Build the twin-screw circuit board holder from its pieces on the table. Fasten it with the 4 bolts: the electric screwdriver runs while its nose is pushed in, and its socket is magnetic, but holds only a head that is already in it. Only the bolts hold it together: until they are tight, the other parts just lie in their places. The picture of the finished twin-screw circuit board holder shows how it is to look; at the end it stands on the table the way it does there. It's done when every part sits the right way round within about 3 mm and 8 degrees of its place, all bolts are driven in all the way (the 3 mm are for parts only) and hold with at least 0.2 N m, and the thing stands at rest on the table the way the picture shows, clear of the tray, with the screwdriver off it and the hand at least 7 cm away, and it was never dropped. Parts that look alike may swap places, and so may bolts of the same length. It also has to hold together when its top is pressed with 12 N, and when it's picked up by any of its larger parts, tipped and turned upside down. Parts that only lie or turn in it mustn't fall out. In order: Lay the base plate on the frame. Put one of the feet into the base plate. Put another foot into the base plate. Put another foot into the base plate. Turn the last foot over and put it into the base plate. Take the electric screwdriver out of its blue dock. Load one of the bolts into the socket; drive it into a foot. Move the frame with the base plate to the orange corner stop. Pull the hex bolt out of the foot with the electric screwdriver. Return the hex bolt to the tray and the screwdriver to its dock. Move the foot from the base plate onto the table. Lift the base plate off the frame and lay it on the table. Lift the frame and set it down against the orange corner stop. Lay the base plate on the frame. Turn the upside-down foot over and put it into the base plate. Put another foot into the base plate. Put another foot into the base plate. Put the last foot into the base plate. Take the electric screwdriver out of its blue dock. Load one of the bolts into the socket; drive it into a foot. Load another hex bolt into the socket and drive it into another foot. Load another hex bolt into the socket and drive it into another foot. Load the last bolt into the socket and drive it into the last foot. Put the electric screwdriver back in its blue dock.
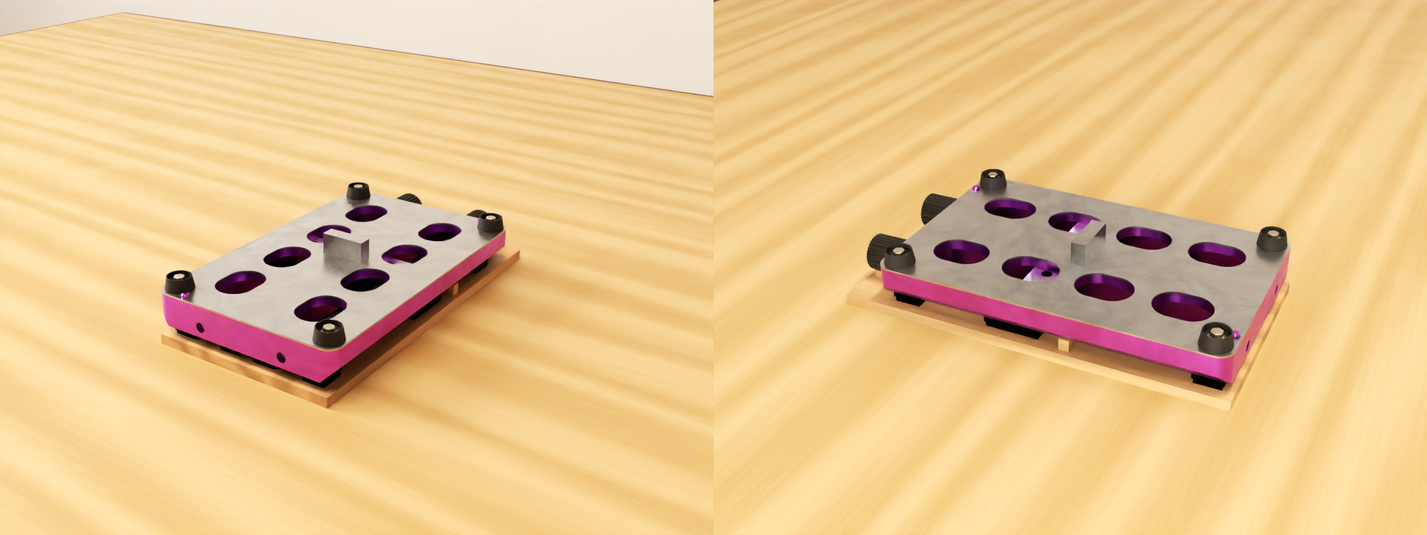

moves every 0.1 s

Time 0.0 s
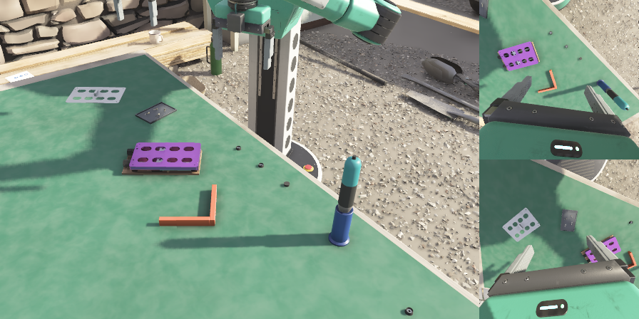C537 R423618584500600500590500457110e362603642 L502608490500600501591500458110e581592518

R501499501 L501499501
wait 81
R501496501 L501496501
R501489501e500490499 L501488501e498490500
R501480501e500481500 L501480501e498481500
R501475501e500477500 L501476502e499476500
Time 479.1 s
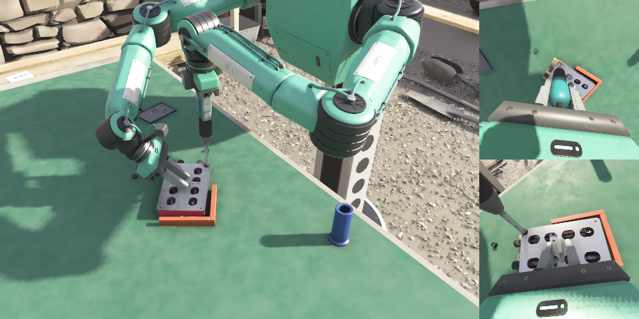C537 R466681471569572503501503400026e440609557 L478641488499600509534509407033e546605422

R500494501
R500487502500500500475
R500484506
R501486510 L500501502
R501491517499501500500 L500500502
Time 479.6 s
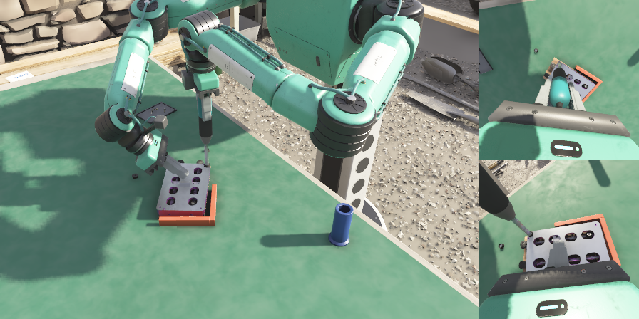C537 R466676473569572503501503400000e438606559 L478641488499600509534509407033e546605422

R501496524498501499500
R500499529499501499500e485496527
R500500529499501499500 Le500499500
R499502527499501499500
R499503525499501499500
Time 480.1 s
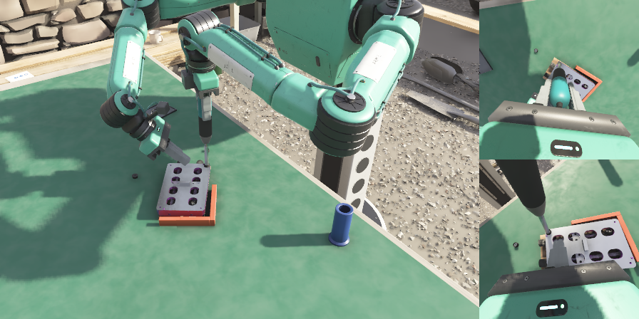C537 R466675486570571500499501400000e430603574 L478641488499600509534509406032e546605422

R499507518
R499509508
R500507502 L501501501
R501503500 L501500500
hold
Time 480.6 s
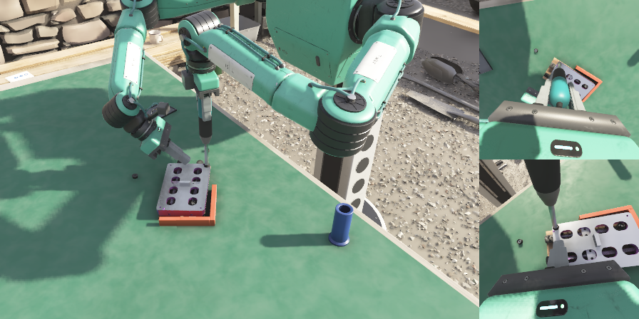C537 R466679491571571499499500400000e428605578 L478641488499600509534509406033e547605422

hold
hold
hold
hold
hold
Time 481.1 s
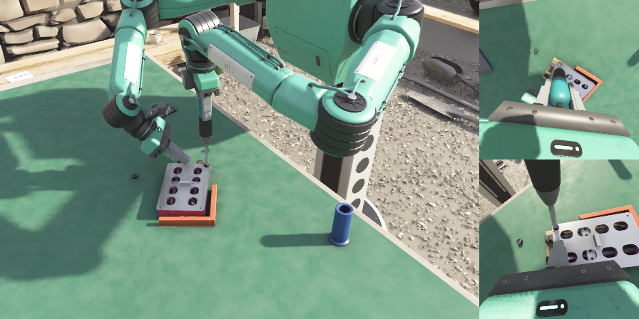C537 R466679491571571499499500400000e428605578 L478641488499600510534509407033e547605422

hold
hold
R501502502
R501504502499500500500
R501505502
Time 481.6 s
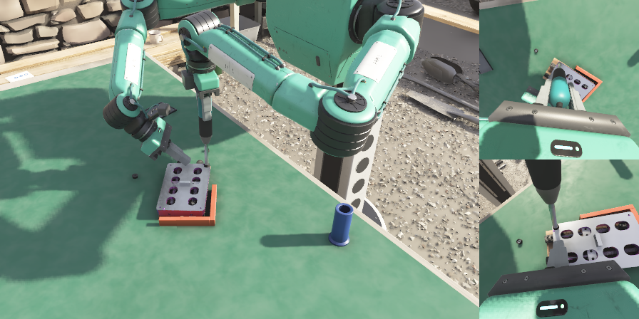C537 R466680491571571499499500400000e428606578 L478641488499600509534509407033e547605422

R501504501
R501504501
R501504501 L500500501
R501499501 L501499501500500500500
hold
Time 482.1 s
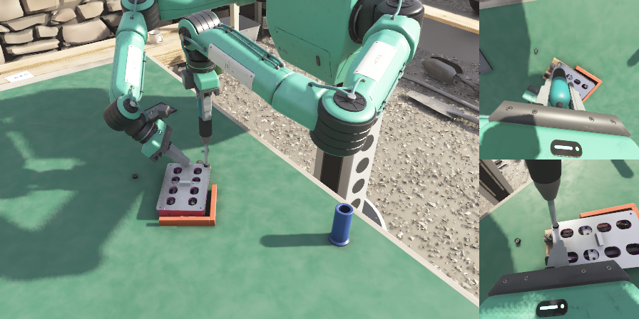C537 R466682491571571499499500400000e429607578 L478641488499600509534509407033e547605422

hold
hold
hold
hold
L500499501
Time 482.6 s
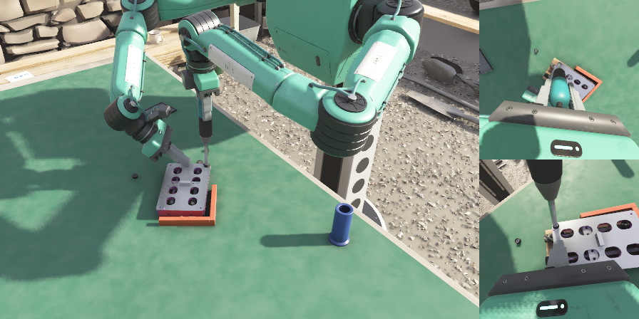C537 R466682491571571499499500400000e429607578 L479641488499600510534509407033e547605422

hold
hold
hold
hold
hold
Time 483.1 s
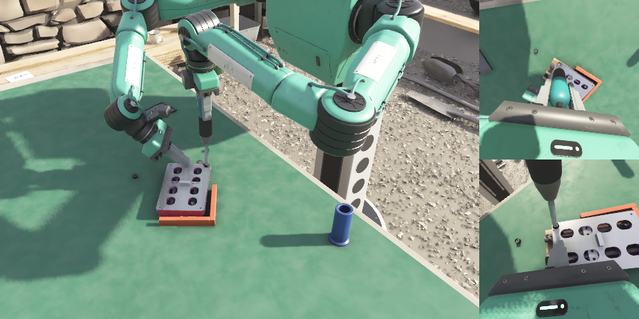C537 R466681491571571499499500400000e429606578 L478641488500600509534509407033e546605422

L501499500
hold
hold
hold
L500499501
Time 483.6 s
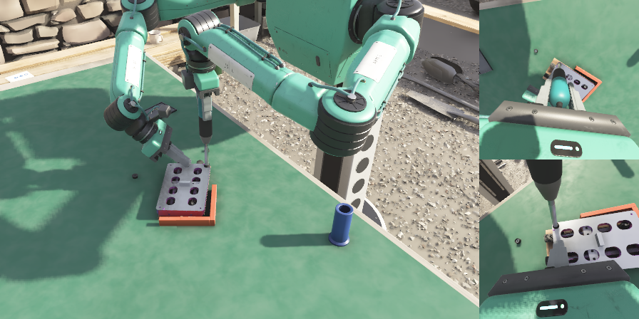C537 R466681491571571499499500400000e429606578 L479641488500600510534509407033e547605422

R500501501
R500503501
R500504502 L500500501
R500506502 L500499501
R500507502 L500500501
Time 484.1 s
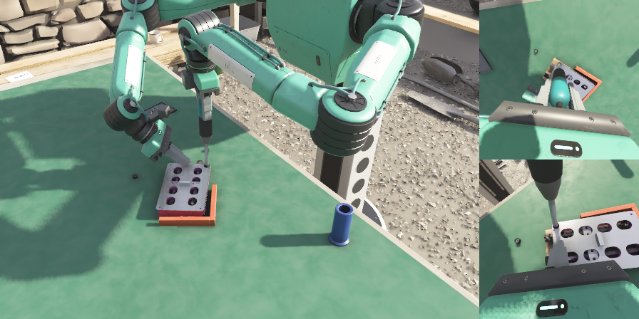C537 R466682491571570498499499400000e429607578 L479641488500600510534509407032e547605422

L500499501
R500507502
hold
hold
hold
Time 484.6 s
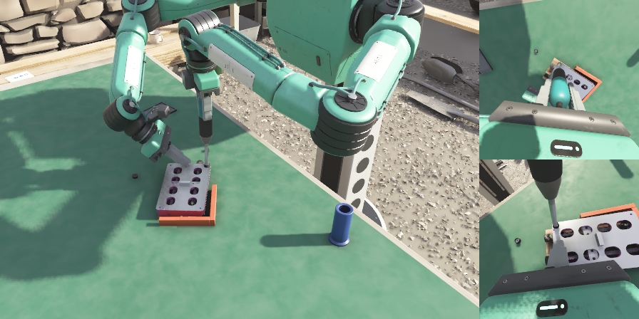C537 R466682491571570499499499400000e429607578 L479641488500600510534509407033e547605422

hold
hold
L500500501500500501519
hold
hold
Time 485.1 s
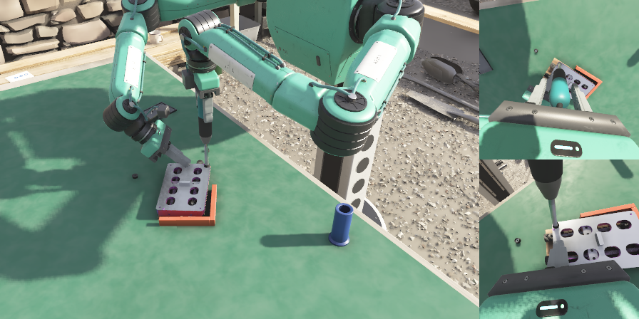C537 R466682491571570498499499400000e429607578 L479641488499600509534509407052e547605422

L500500500
hold
hold
hold
hold
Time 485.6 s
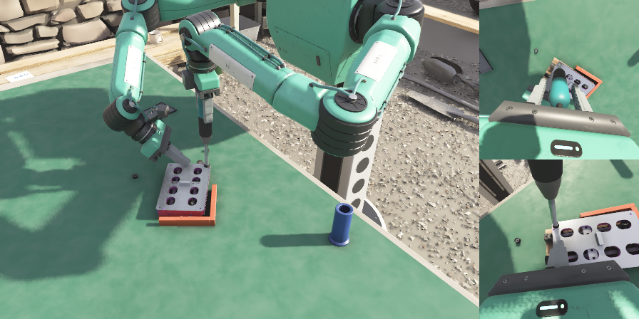C537 R466682491571570498499499400000e429607578 L478641488499600509534509407052e547605422

hold
hold
hold
hold
hold
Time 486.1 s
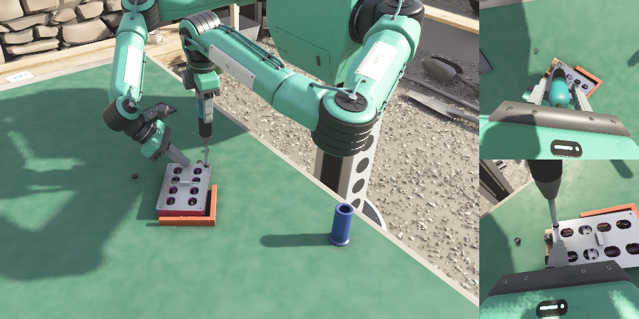C537 R466682491571570498499499400000e429607578 L478641488499600509534509407052e547605422

hold
hold
hold
hold
hold
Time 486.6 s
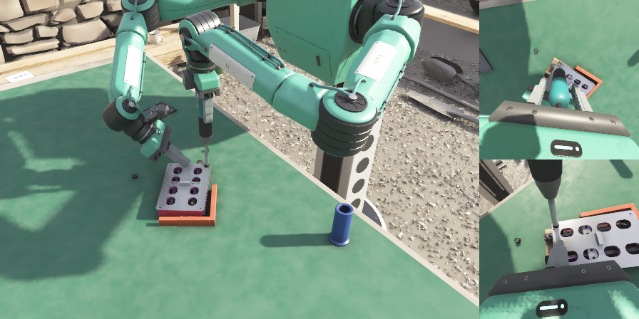C537 R466682491571570498499499400000e429607578 L478641488499600509534509407052e547605422

hold
hold
hold
hold
hold
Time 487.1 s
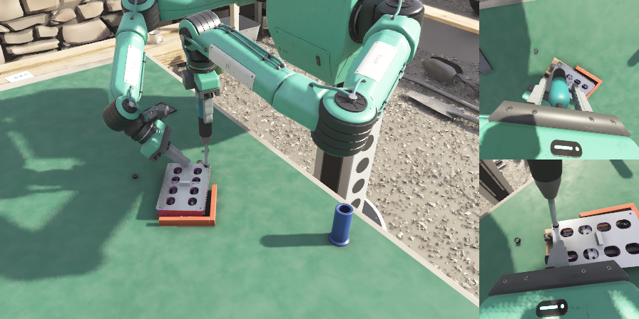C537 R465682491571570498499499400000e429607578 L478641488499600509534509407052e547605422

hold
hold
hold
hold
hold
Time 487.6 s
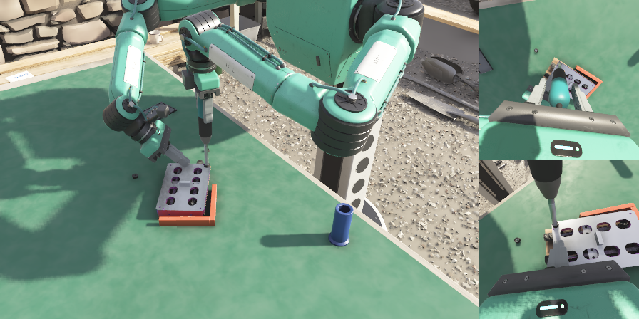C537 R465682491571570498499499400000e429607578 L478641488499600509534509407052e547605422

hold
hold
hold
hold
hold
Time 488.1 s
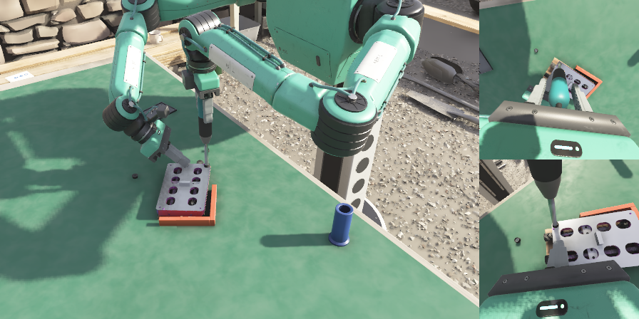C537 R465682491571570498499499400000e429607578 L478641488499600509534509407052e547605422

hold
hold
hold
hold
hold
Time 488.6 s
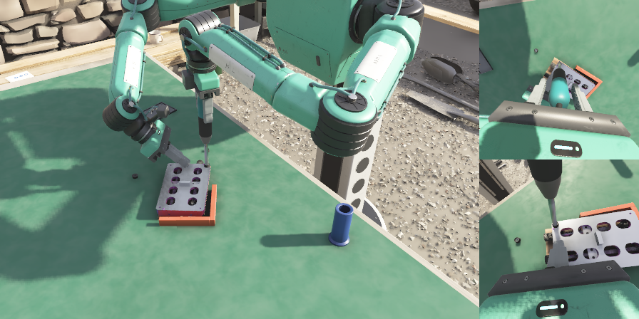C537 R465682491571570498499499400000e429607578 L478641488499600509534509407052e547605422

hold
hold
hold
hold
hold
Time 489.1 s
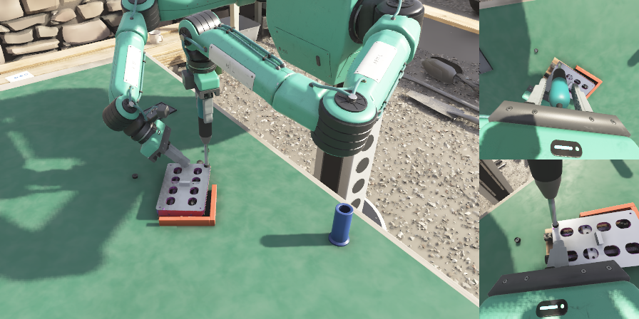C537 R465682491571570498499499400000e429607578 L478641488499600509534509407052e547605422

hold
hold
hold
hold
hold
